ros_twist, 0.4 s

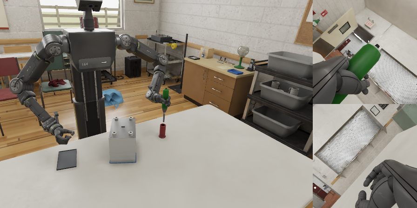R 422 -232 175, 64 77 0, 77 -64 -1, 4, tips 15 28 91, 15 51 92, 6 37 62, -8 34 55, -18 32 50. L 468 281 278, 76 -64 9, -61 -76 -24, 0, tips 14 -47 101, 17 -63 104, 4 -37 104, -10 -50 102, -23 -52 91. Base. Camera 1340 -369 791, -74 51 -44, 54 84 5

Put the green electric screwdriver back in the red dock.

right_twist: {linear: {x: 0.000, y: 0.000, z: 0.000}, angular: {x: 0.00, y: 0.00, z: 0.00}}
right_gripper: {position: 0.004}
right_thumb: {thumb_x: 0.000, thumb_y: 0.000, thumb_z: 0.000}
right_index: {index_x: 0.000, index_y: 0.000, index_z: 0.000}
right_middle: {middle_x: 0.000, middle_y: 0.000, middle_z: 0.000}
right_ring: {ring_x: 0.000, ring_y: 0.000, ring_z: 0.000}
right_little: {little_x: 0.000, little_y: 0.000, little_z: 0.000}
left_twist: {linear: {x: -0.004, y: -0.005, z: -0.110}, angular: {x: 0.00, y: 0.00, z: 0.00}}
left_gripper: {position: 0.000}
left_thumb: {thumb_x: 0.000, thumb_y: 0.000, thumb_z: 0.000}
left_index: {index_x: 0.000, index_y: 0.000, index_z: 0.000}
left_middle: {middle_x: 0.000, middle_y: 0.000, middle_z: 0.000}
left_ring: {ring_x: 0.000, ring_y: 0.000, ring_z: 0.000}
left_little: {little_x: 0.000, little_y: 0.000, little_z: 0.000}
cmd_vel: {linear: {x: 0.000, y: 0.000}, angular: {z: 0.000}}
